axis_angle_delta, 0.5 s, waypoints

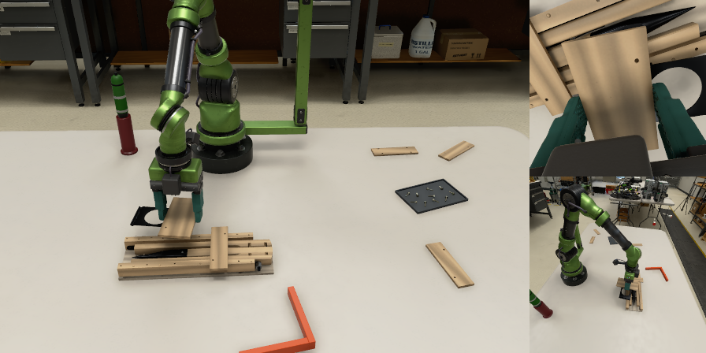R 368 -66 93, 0 0 -100, -12 -99 0, 64. Camera 1177 86 723, -83 2 -56, 3 100 0

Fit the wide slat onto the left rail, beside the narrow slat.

position: 1.1 1.3 -0.2; rotation: -0.01 0.00 1.00 8.4; gripper: 5.6
